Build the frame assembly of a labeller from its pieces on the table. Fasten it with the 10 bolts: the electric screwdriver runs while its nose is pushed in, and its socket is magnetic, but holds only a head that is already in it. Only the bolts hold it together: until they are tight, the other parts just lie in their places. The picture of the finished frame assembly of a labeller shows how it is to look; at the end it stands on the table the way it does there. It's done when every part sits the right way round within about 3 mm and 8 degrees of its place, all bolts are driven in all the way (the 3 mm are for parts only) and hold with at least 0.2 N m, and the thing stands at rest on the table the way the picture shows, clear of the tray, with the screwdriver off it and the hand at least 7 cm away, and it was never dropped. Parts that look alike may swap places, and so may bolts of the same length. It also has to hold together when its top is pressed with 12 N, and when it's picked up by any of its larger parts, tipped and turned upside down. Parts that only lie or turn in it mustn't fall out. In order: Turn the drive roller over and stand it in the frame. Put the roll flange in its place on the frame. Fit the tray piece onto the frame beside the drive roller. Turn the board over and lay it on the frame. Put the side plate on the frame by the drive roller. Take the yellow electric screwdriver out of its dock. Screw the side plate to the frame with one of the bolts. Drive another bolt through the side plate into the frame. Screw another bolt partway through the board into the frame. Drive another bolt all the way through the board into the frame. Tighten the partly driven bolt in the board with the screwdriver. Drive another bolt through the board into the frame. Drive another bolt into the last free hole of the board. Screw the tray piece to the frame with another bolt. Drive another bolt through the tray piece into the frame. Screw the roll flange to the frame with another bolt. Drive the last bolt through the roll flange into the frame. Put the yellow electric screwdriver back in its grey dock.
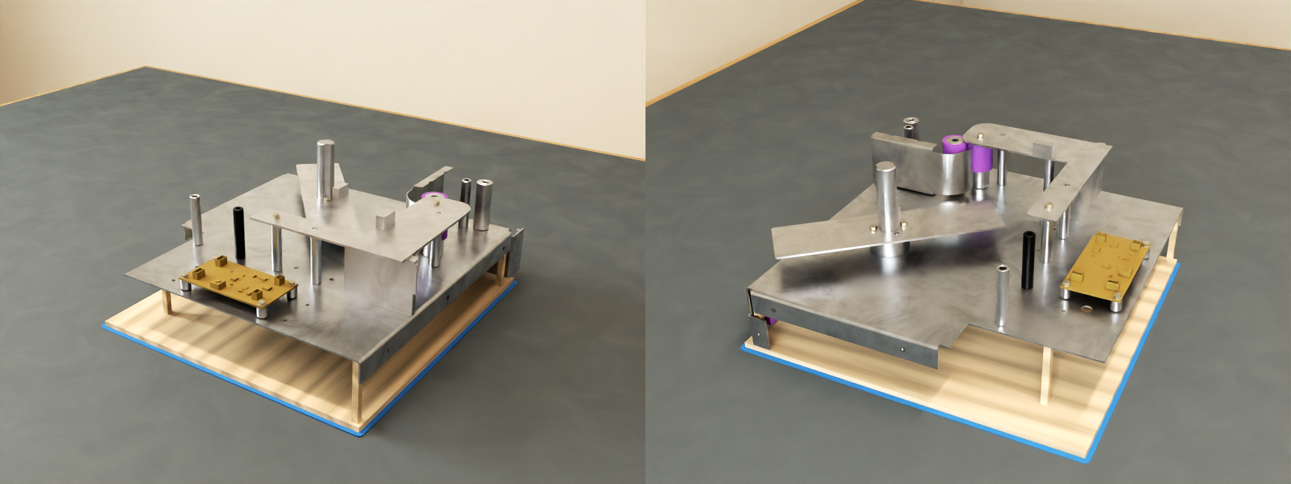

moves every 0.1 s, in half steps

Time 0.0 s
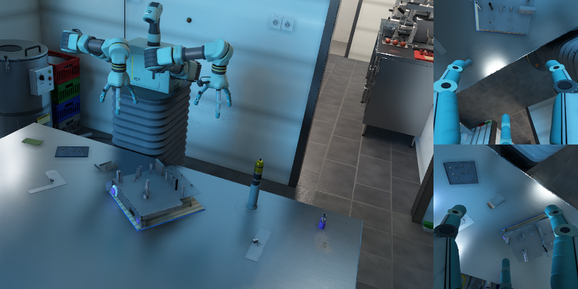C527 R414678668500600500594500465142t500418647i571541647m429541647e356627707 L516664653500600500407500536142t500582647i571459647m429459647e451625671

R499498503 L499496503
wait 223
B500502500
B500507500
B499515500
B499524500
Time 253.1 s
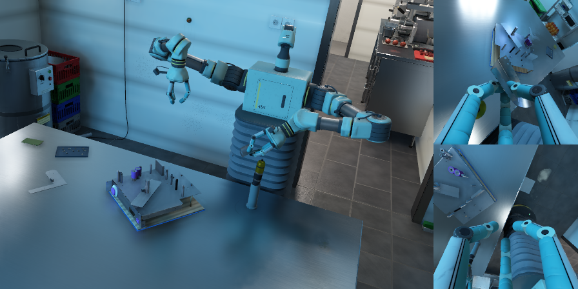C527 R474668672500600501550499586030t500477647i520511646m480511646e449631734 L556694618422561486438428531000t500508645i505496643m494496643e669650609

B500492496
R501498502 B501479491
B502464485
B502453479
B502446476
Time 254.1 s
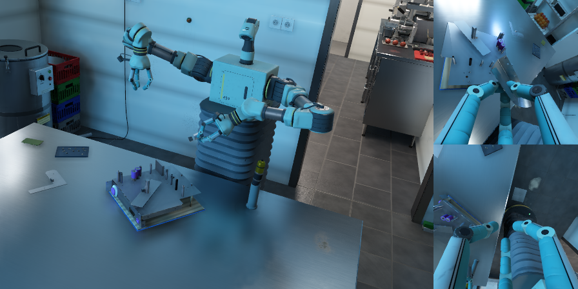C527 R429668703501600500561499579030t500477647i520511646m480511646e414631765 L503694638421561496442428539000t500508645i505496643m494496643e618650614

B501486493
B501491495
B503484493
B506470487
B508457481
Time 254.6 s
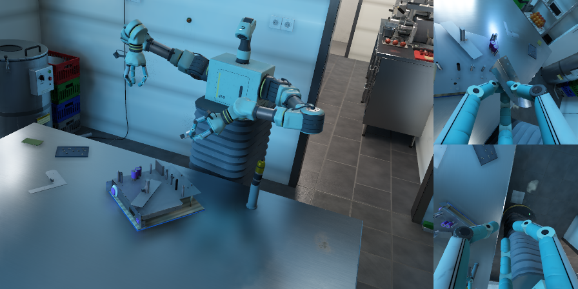C527 R424667707499600501563500578030t500477647i520511646m480511646e406631773 L496694641420560498444427540000t500508645i505496643m494496643e604650616

B509448477
B510443475
B510443475
B509448477
B507457481
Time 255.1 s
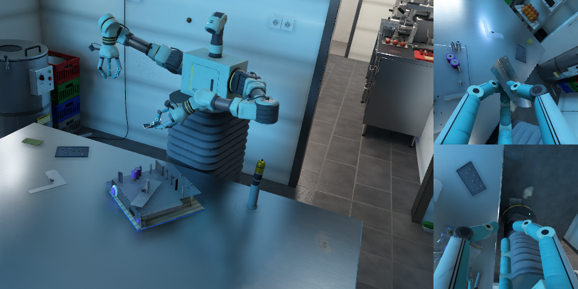C527 R388668731501600500570499571030t500477647i520511646m480511646e383631795 L454694659421561505447428545000t500508645i505496643m494496643e566650621

B506468486
B504481491
hold
hold
hold
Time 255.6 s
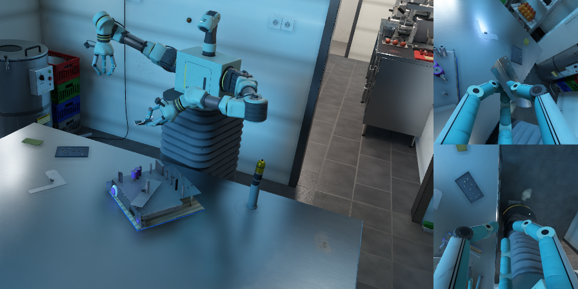C527 R383668736500600501572499570030t500477647i520511646m480511646e375631802 L448694662421561507449428546000t500508645i505496643m494496643e555650624

hold
hold
hold
hold
hold
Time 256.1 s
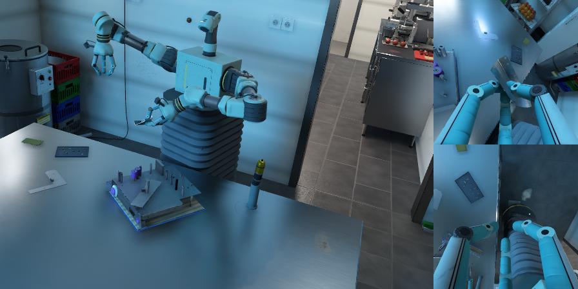C527 R382668737501600500572499570030t500477647i520511646m480511646e376632803 L447694663421561507448428546000t500508645i505496643m494496643e554650623

hold
hold
hold
hold
hold
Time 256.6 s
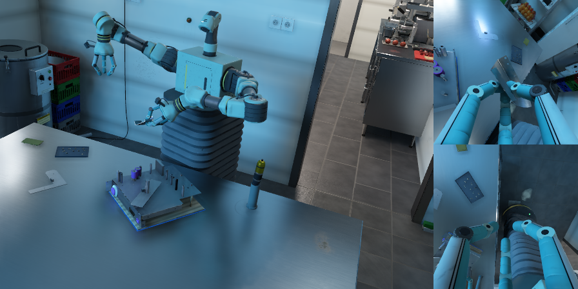C527 R383668736500600501572499570030t500477647i520511646m480511646e376631802 L447694662421561507449428546000t500508645i505496643m494496643e554650623

hold
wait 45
L502498499
L501502488496502493500
L498508470493504486500
L493518438484508470500
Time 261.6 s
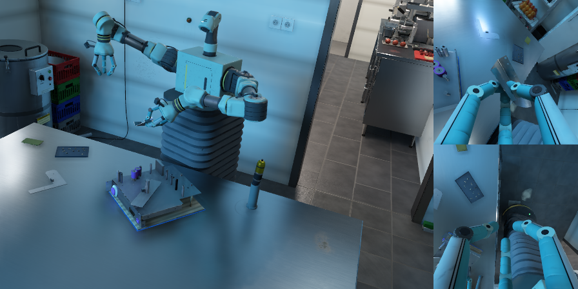C527 R383668736500600501572499570030t500477647i520511646m480511646e376631802 L447695660423564507447430548000t500508645i505496643m494496643e554648624

L487526410479512455500
L482532388473516444500
L481534377473518440500
L480536375474520437500
L481536377478522437500
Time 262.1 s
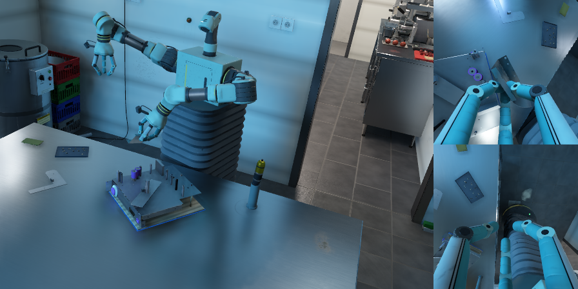C527 R383668736500600501572499570030t500477647i520511646m480511646e376631802 L444702640449586501433459562000t500508645i505496643m494496643e539633627

L482536379480522436500
L482536380483524437500
L481536390485522442500
L483536403489520449500
L486532426491516462500
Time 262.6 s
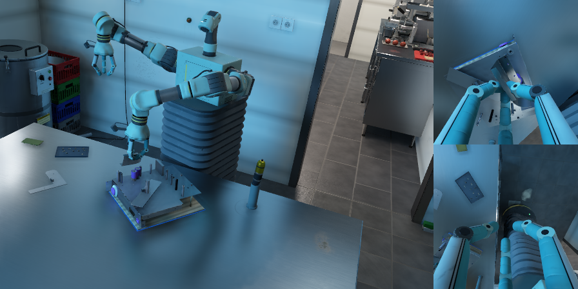C527 R383668736500600501572499570030t500477647i520511646m480511646e376631803 L440711613494600494436501577000t500508645i505496643m494496643e510633635

L493528452493512474500
L499520476
L503512492496502493500
hold
hold
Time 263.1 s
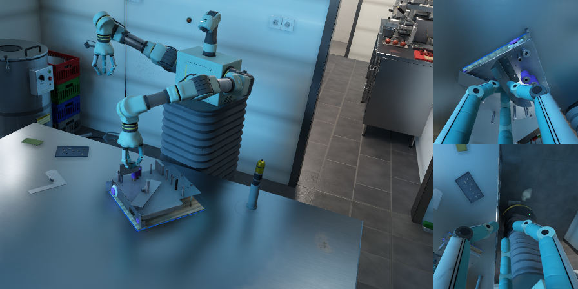C527 R383668736500600501572499570030t500477647i520511646m480511646e376631803 L439716606506599491441511580000t500508644i505496643m494496643e499639639

hold
hold
hold
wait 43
L503502501500502500500
L503506501
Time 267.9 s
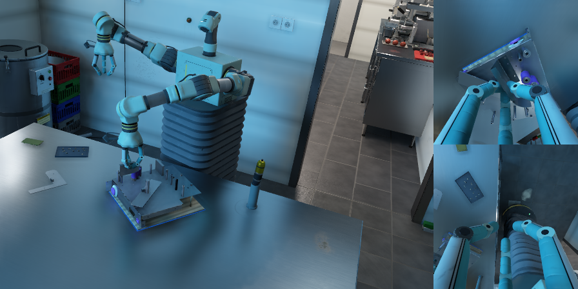C527 R383668736500600501572499570030t500477647i520511646m480511646e376631803 L439716606506599491441511580000t500508644i505496643m494496643e498640639

L502510504
L502510504499500498500
L502512504
L504512503
L504512503
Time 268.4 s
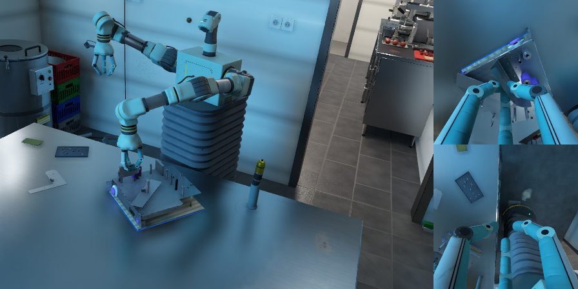C527 R383668736500600501572499570030t500477647i520511646m480511646e376631803 L439719606507599491441512580000t500508644i505496643m494496643e497642640

L505512502
L504512500
L504512500
L503512501
L504512503
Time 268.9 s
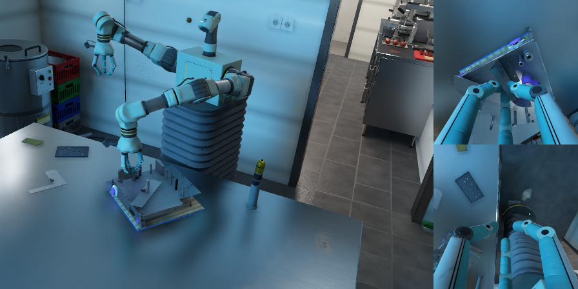C527 R383668736500600501572499570030t500477647i520511646m480511646e376631803 L439722606507599491441512580000t500508644i505496643m494496643e497644640

L504512503
L504512503
L504512503
L504510503
L505510502
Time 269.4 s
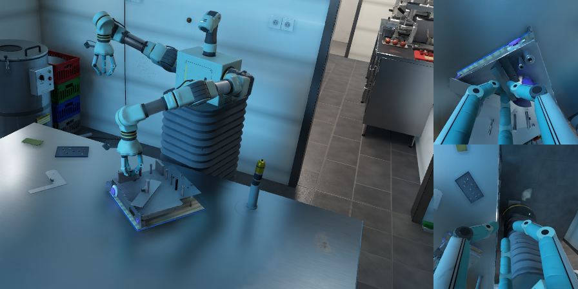C527 R383668736500600501572499570030t500477647i520511646m480511646e376631803 L439725606507599491442512580000t500508644i505496643m494496643e497646640

L505512502
L505512502
L504512500
L503508501
hold
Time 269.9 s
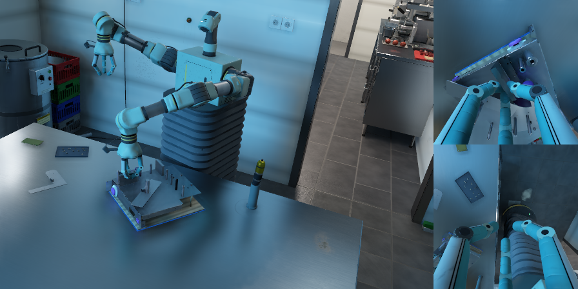C527 R383668736500600501572499570030t500477647i520511646m480511646e376631803 L439728606507599491442512580000t500508644i505496643m494496643e497648639

hold
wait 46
L505498504500502500500
L505500506
L505502509
L505504509
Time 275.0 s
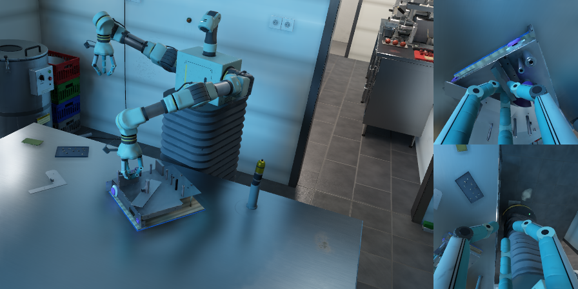C527 R383668736500600501572499570030t500477647i520511646m480511646e376631803 L439729607507599490442512581000t500508644i505496643m494496643e497648639

L504504507
hold
hold
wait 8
L505500502
hold
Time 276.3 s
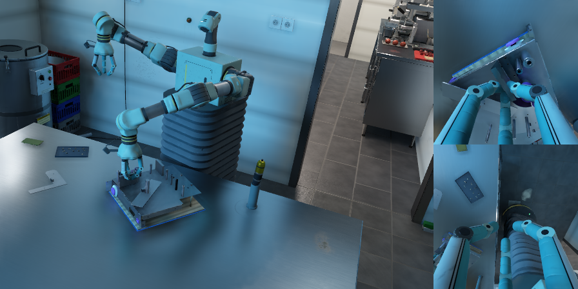C527 R383668736500600501572499570030t500477647i520511646m480511646e376631803 L439730607507599490442512581000t500508644i505496643m494496643e497648639

L505502502
L503502501
L503502501
L503502501
L504502503
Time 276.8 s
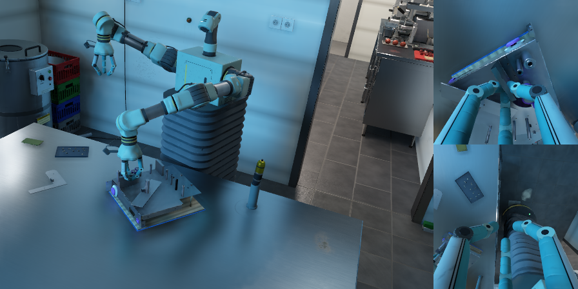C527 R383668736500600501572499570030t500477647i520511646m480511646e376631803 L439731607507599490442512581000t500508644i505496643m494496643e497649639

L504504503
hold
hold
L503498501
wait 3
L504498503
hold
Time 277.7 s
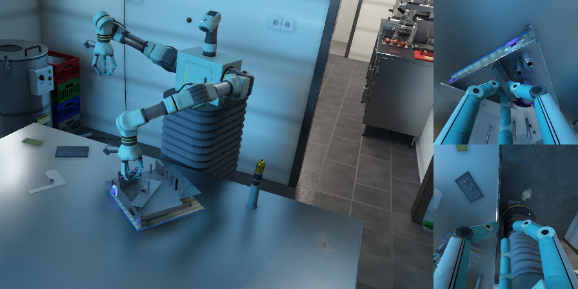C527 R383668736500600501572499570030t500477647i520511646m480511646e376631802 L439731607507599490442512581000t500508644i505496643m494496643e497649639

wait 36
Lt500492496i490506494m510506494
Lt500498499i498502499m502502499
Lt500501500i501500500m499500500
Lt500502500i502499500m498499500
Lt500503500i503499500m497499500
Lt500506500i505497500m495498500
Lt500513501i513494502m487494502
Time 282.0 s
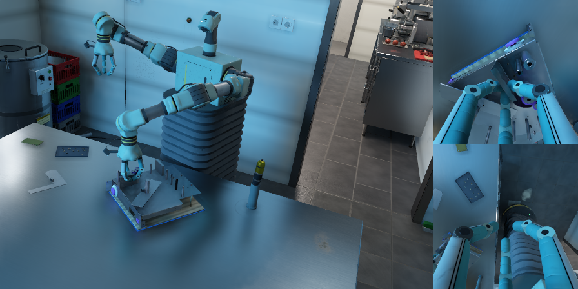C527 R383668736500600501572499570030t500477647i520511646m480511646e376631802 L439731608507599491442512581007t500512645i508494644m491494644e497649639

Lm488494502
Lt500508501i509496502
Lm497498501
Lt500502501i502499501
hold
hold
Li501500500
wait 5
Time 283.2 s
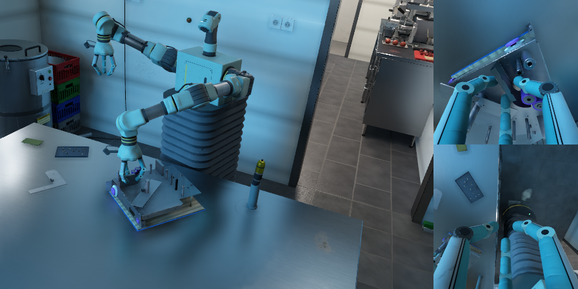C527 R383668736500600501572499570030t500477647i520511646m480511646e376631802 L439731608507599490442512581033t500525647i521488647m479488646e497649639

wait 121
L504494500
L504488500
L504482500
L504474503
L504464503
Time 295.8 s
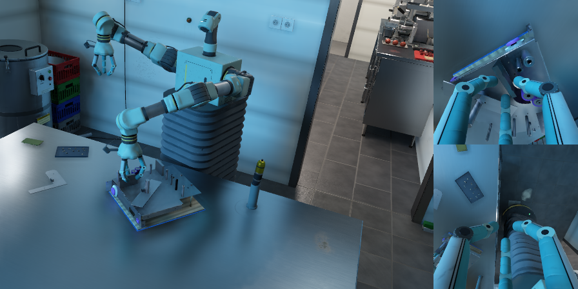C527 R383668736500600501572499570030t500477647i520511646m480511646e376631803 L439728607507599490442512581033t500525647i521488647m479488646e497647639

L509452504498496501500
L522440507498488501500
L544434511499474503500
L574430516500458504500
L597430521499442507500
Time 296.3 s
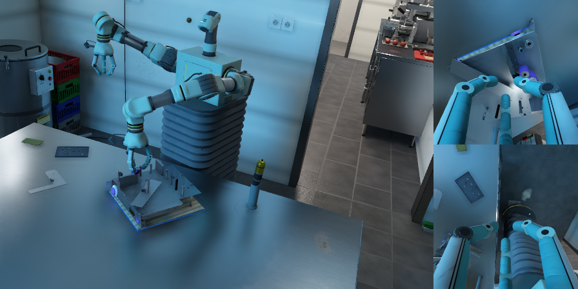C527 R383668736501600501572499570030t500477647i520511646m480511646e376631803 L446716609507599491430512570033t500525647i521488647m479488646e505637636

L612430525499432507500
L618430526500428509500
L620432527500426509500
L619434528501426506500
L620434527501426506500
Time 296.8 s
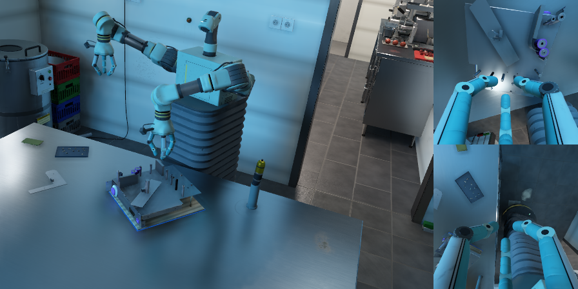C527 R383668736500600501572499570030t500477647i520511646m480511646e376631803 L470702615505600493403506525033t500525647i521488647m479488646e531622632

L620434527501426506500e626470499
L620434527501426506500
L620434527503426505500
L618434526502426504500
L618434526502426504500e620496523
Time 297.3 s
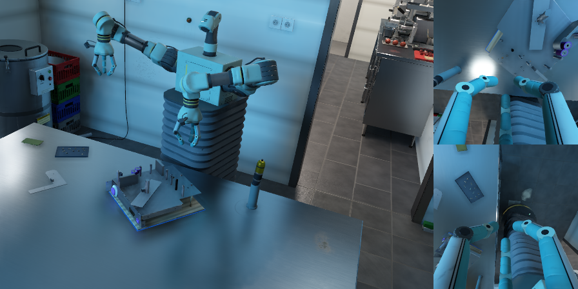C527 R383668736500600501572499570030t500477647i520511646m480511646e376631803 L495688620503600496404502472033t500525647i521488647m479488646e559615634

L616432527502426504500e621510524
L618432526502426504500
L619432528504424503500
L618432526504426503500e608522538
L613434526504428503500
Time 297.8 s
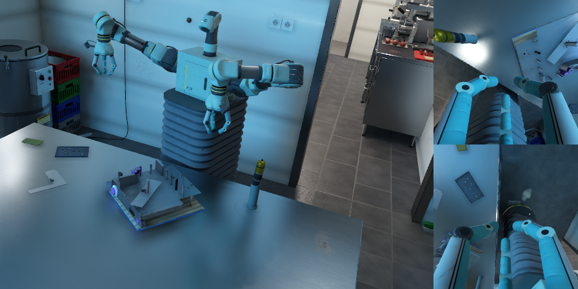C527 R383668736500600501572499570030t500477647i520511646m480511646e376632802 L520675626501600498432499426033t500525647i521488647m479488646e586618641

L602442523504436503500e584536531
L579454517503450501500
L551470512504468498500
L526484507
hold
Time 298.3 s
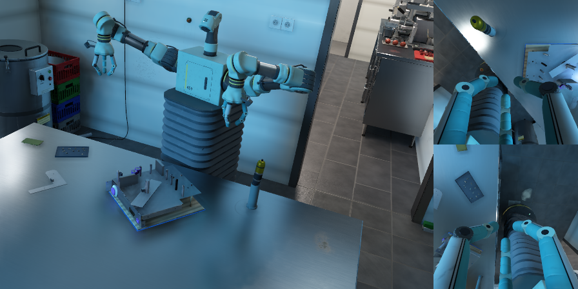C527 R383668736500600501572499570030t500477647i520511646m480511646e375631802 L533667629500600500456501410033t500525647i521488647m479488646e599623646

hold
L501496502500500500500
hold
hold
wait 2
B501495500
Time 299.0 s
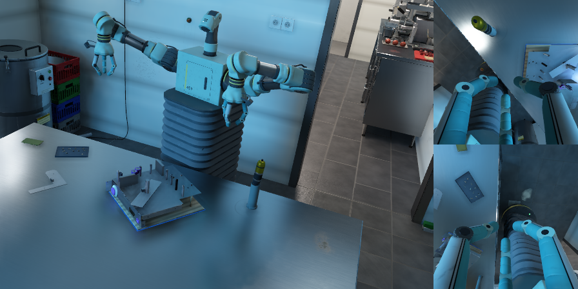C527 R383668736500600501572499570030t500477647i520511646m480511646e375631802 L533667629500600501456501410033t500525647i521488647m479488646e599623646

B504485500
B509471500
B513458500
B515447499
B516441499
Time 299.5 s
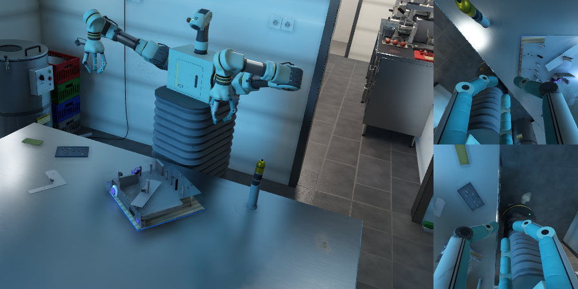C527 R371667740500600501572499570030t500477647i520511646m480511646e359632809 L520667633500600501456501410033t500525647i521488647m479488646e582622651

B517440500
B517443500
B515449500
B511459499
B508471500
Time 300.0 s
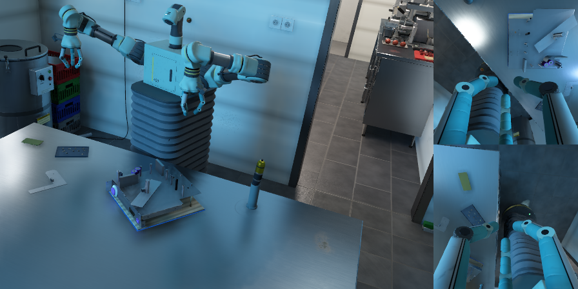C527 R339668752501600501572499570030t500477647i520511646m480511646e332631818 L488667644501600501456501410033t500525647i521488647m479488646e556623662

B504485500
hold
hold
hold
hold
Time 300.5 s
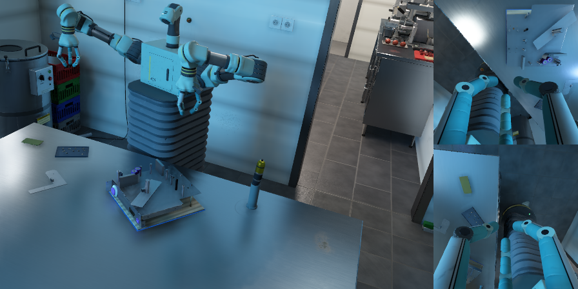C527 R337667753500600501572500570030t500477647i520511646m480511646e329631819 L487667645500600501456501410033t500525647i521488647m479488646e552623663

hold
hold
hold
hold
hold
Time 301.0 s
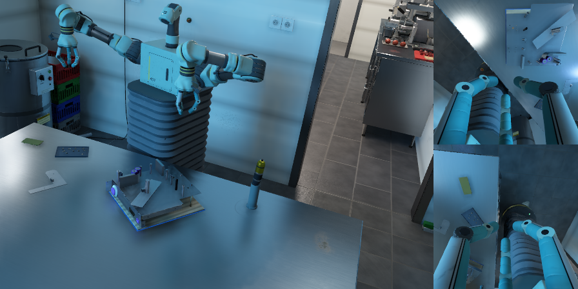C527 R336668754500600501572499570030t500477647i520511646m480511646e329631820 L485667646501600501456501410033t500525647i521488647m479488646e552623663

hold
hold
hold
hold
hold
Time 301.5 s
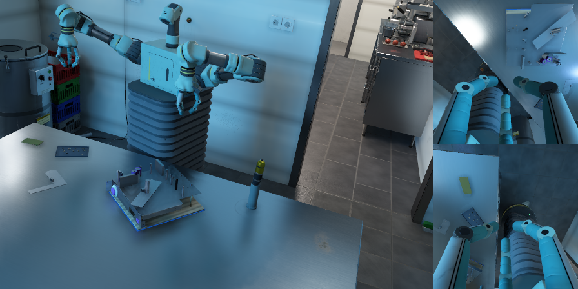C527 R336668754500600501572499570030t500477647i520511646m480511646e329631820 L486667646500600501456501410033t500525647i521488647m479488646e552623663

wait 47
R500502500500502500500t500493500i506504500m494504500
R494514492500506500500t500485500i513508500m486508500
R485532481500512500500t500480500i517510500m482510500
R472560463500522500500
R461582451500528500500
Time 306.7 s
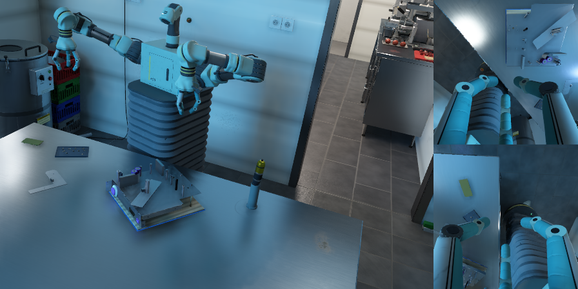C527 R334671752500600501575499566062t500460647i533519647m467519647e327633818 L486667646500600501456501410033t500525647i521488647m479488646e552623663

R453598441498534501500m497502500
R450604438498536501500
R450606436498538501500
R450606436498538501500
R450604434499538503500
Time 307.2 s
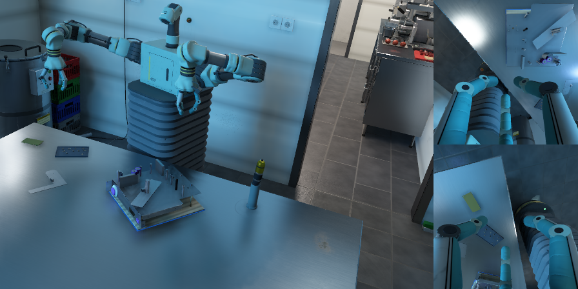C527 R323695737501600501590499543072t500456647i538522647m462522646e324642807 L486667646500600501456501410033t500525647i521488647m479488646e552623663

R448604435499538503500
R448604435499536503500
R450604436498536501500
R451604437498536501500
R451604437498538501500
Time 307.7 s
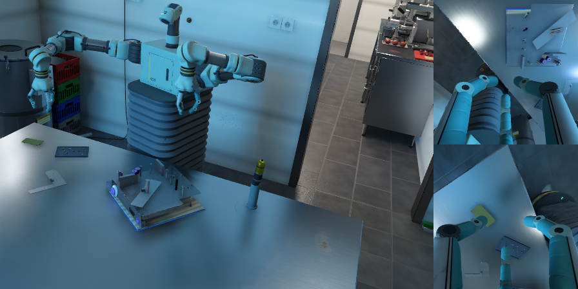C527 R312717723501600501598499518072t500456647i538522647m462522646e322652792 L486667646500600501456501410033t500525647i521488647m479488646e552623663

R450602436498538501500
R450602434498538501500
R450600436499536503500
R456592442499534503500
R465570455499526503500
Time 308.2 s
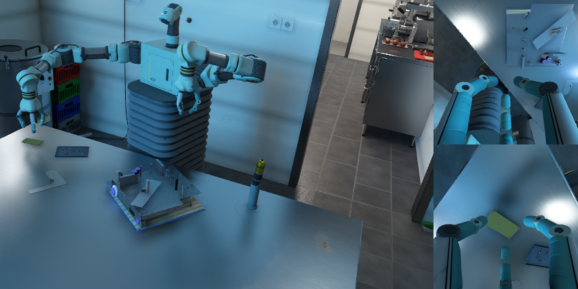C527 R302737711501600501600499493072t500456647i538522647m462522646e324665774 L486667646500600501456501410033t500525647i521488647m479488646e552623663

R475546470496518502500
hold
hold
hold
hold
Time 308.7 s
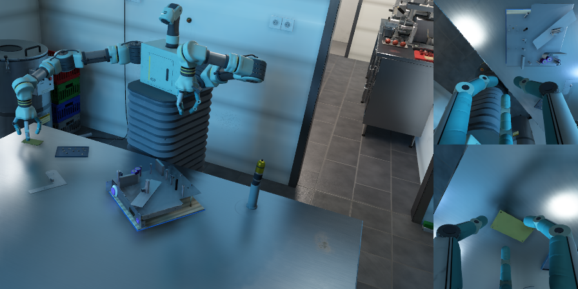C527 R298745705500600500599499483072t500456647i538522647m462522646e327669768 L486667646500600501456501410033t500525647i521488647m479488646e552623663

hold
hold
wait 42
R503506501
R503516501
R502528499
